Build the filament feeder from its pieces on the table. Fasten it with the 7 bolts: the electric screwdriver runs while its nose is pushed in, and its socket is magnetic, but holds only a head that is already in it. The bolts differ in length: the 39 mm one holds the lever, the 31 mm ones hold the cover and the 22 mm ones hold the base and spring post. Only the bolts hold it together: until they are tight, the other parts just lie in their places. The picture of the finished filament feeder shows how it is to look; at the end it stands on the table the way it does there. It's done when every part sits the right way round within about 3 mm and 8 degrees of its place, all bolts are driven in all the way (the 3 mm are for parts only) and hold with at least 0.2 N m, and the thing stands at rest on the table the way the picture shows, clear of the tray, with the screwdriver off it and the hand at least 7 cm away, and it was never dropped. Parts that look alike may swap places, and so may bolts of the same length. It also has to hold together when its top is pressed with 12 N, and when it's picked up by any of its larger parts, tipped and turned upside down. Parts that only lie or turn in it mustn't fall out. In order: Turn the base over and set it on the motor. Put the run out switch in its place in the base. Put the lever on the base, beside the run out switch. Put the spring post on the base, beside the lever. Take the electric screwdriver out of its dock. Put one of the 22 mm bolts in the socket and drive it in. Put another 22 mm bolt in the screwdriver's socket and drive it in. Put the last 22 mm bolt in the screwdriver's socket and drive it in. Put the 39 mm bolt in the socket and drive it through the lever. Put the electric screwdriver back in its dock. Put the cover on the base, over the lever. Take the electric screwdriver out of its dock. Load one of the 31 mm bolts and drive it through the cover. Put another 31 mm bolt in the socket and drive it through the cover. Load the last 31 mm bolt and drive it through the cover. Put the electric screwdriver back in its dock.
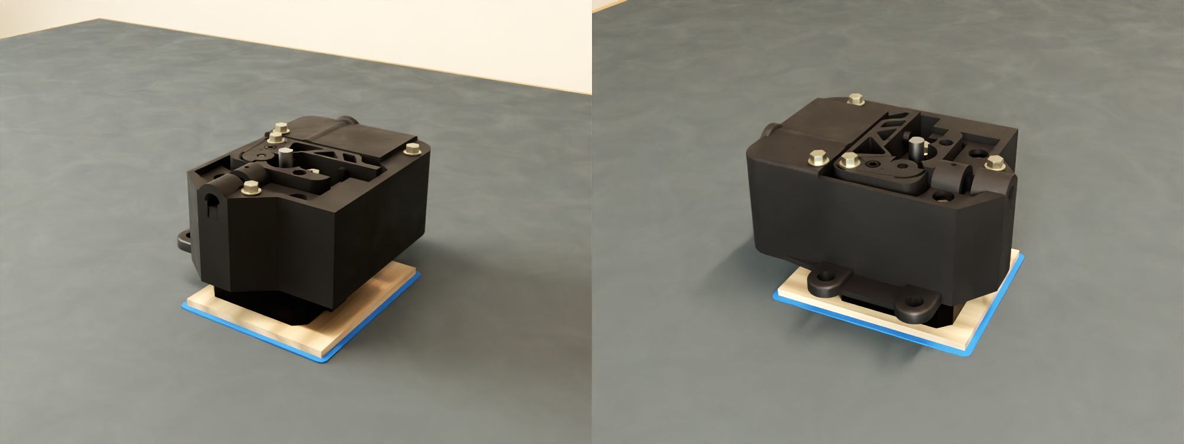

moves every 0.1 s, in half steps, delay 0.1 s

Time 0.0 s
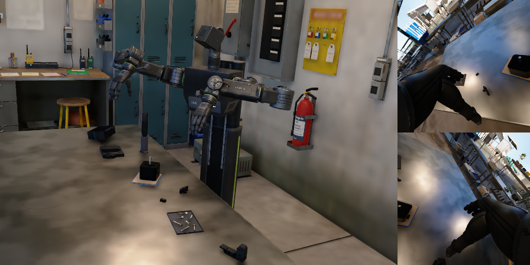C516 R420590682501600501449501414081t513490603i518589604m503589605r489590602l476588586e404561771 L507612640500600500552500586081t513510603i518411604m503410605r489410602l476412586e596577657

R501498503 L501498503
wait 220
R502492501 L502492501
R502476501e501478498 L502476501e498478499
R502460501e501460498 L502460501e498460499
R501450503e499448497 L501450503e498448499
R503454504 L501456503
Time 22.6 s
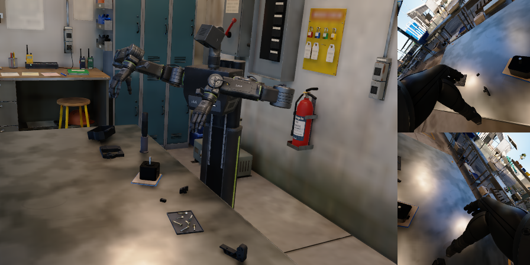C516 R420588682501600501449501414081t513490603i518589604m503589605r489590602l476588586e404558771 L507610640500600500552500586081t513510603i518411604m503410605r489410602l476412586e596574657

R501470503e499470497 L501470503e498470499
hold
hold
hold
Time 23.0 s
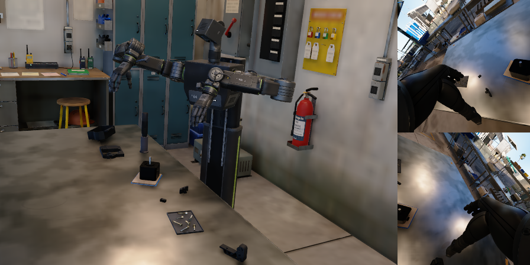C516 R420581682501600501449501414081t513490603i518589604m503589605r489590602l476588586e404552771 L507603640500600500552500586081t513510603i518411604m503410605r489410602l476412586e596568657

hold
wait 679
B500501494
B501503482
B501505468
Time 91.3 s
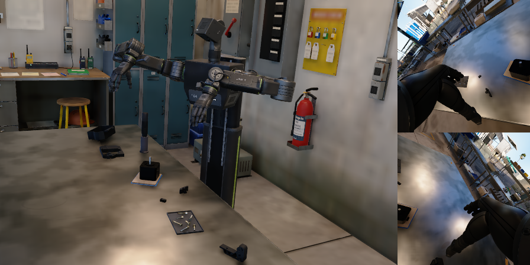C516 R420581683501600501448501415081t513490603i518589604m503589605r489590602l476588586e404552772 L507603640500600500552500585081t513510603i518411604m503410605r489410602l476412586e596567657

B502506455
B502508444
B503510435
B503510429
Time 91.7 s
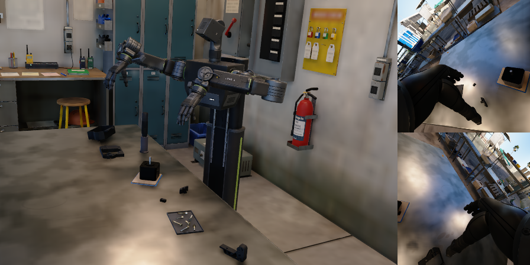C516 R411581695501600501438501422081t513490603i518589604m503589605r489590602l476588586e407552786 L492603642500600500563500578081t513510603i518411604m503410605r489410602l476412586e582568648

B503510426
B503511426
B503511428
B503510433
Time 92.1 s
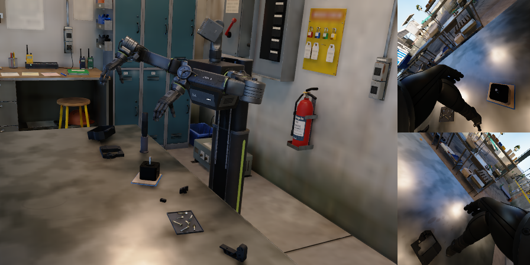C516 R402581716501600501424501435081t513490603i518589604m503589605r489590602l476588586e416552809 L471603649500600500576500565081t513510603i518411604m503410605r489410602l476412586e558567636

B503509440
B502507450
B501505463
B501503477
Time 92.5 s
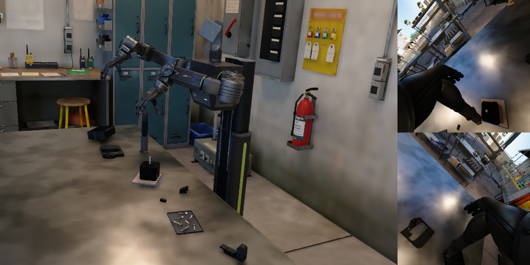C516 R396581741501600500412501452081t513490603i518589604m503589605r489590602l476588586e428552826 L450603660500600500588500547081t513510603i518411604m503410605r489410602l476412586e535567630

B501502490
hold
hold
hold
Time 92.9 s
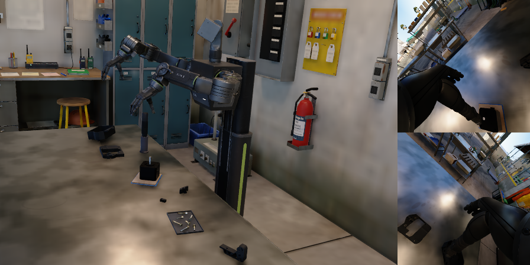C516 R396581746501600500410501456081t513490603i518589604m503589605r489590602l476588586e431552830 L446603663500600500590500544081t513510603i518411604m503410605r489410602l476412586e530567629

hold
hold
hold
hold
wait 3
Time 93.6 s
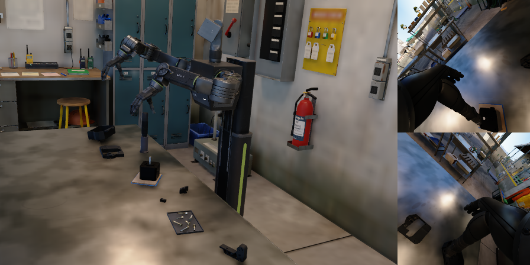C516 R396581746501600500410501456081t513490603i518589604m503589605r489590602l476588586e430552829 L446603663500600500590500544081t513510603i518411604m503410605r489410602l476412586e530568629

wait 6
E508496
E531485
E558472
E575464
E571466
